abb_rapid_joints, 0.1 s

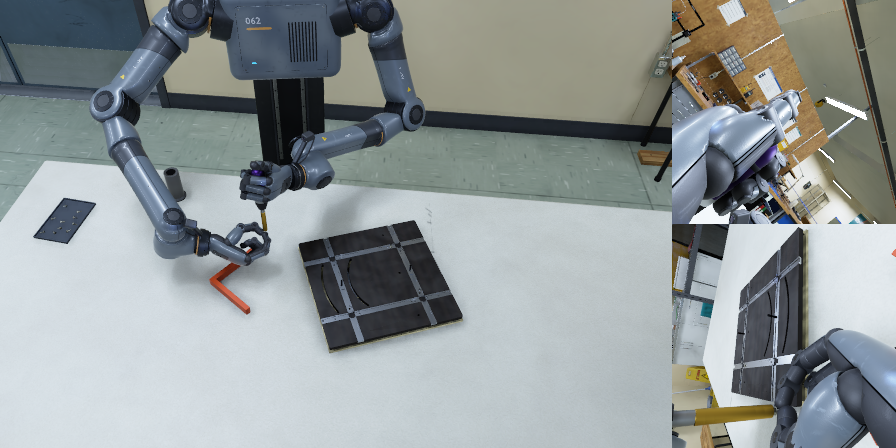R joints 36 49 -53 80 142 -60 21, 490 -63 91, -58 81 7, 65 51 -56, 0, tips 17 39 107, 24 51 109, 6 44 68, -13 42 61. L joints 10 23 -49 114 41 9 71, 481 -117 276, -5 -97 26, -98 -1 -20, 0, tips 70 -94 79, 25 -47 84, 6 -37 74, -13 -38 73. Torso joints 653. Base. Camera 1411 43 1087, -69 5 -73, 7 100 0
T_ROB_R: MoveAbsJ [36.1,49.4,-53.3,79.6,141.9,-59.8,21.3], vmax, fine, tool0;
T_ROB_R: g_MoveTo 0.0;
T_ROB_R: Set_thumb [17.2,39.3,107.2];
T_ROB_R: Set_index [24.2,50.6,108.9];
T_ROB_R: Set_middle [5.6,43.7,67.9];
T_ROB_R: Set_ring [-13.4,41.6,60.9];
T_ROB_L: MoveAbsJ [10.3,23.2,-49.0,113.5,40.9,8.6,71.0], vmax, fine, tool0;
T_ROB_L: g_MoveTo 0.0;
T_ROB_L: Set_thumb [69.6,-93.7,79.1];
T_ROB_L: Set_index [24.6,-47.0,83.8];
T_ROB_L: Set_middle [5.6,-37.2,73.5];
T_ROB_L: Set_ring [-12.8,-38.4,72.7];
Set_torso [653.5];
Set_base [0.0,0.0,0.0];

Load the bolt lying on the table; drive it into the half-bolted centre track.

T_ROB_R: MoveAbsJ [36.0,49.5,-53.3,79.7,141.9,-59.7,21.3], vmax, fine, tool0;
T_ROB_R: Set_thumb [18.8,41.3,106.8];
T_ROB_R: Set_index [24.4,47.3,106.3];
T_ROB_R: Set_middle [5.6,43.7,67.8];
T_ROB_R: Set_ring [-13.2,41.2,61.1];
T_ROB_L: MoveAbsJ [10.1,23.3,-48.9,113.7,40.8,8.4,70.9], vmax, fine, tool0;
T_ROB_L: Set_thumb [67.2,-95.3,79.3];
T_ROB_L: Set_index [24.7,-46.1,81.3];
T_ROB_L: Set_middle [5.6,-38.7,69.5];
T_ROB_L: Set_ring [-12.9,-39.2,69.7];
